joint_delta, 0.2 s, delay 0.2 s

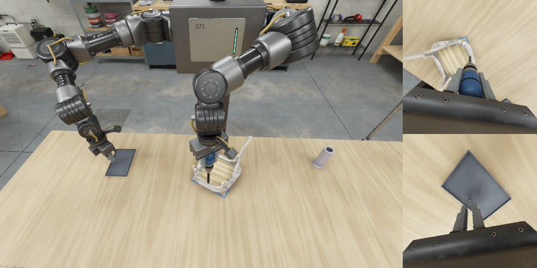R joints 83 61 -108 97 -67 -6 159, 457 -459 41, 0 0 -100, 54 84 0, 12. L joints 106 -8 -118 71 -66 24 23, 557 -18 189, -1 0 -100, 52 -85 0, 35. Torso joints 731. Base. Camera 910 -15 713, -67 -5 -74, -5 100 -2

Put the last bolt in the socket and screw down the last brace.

R475500507521511477577500 L492498497496505494499465 B500500500
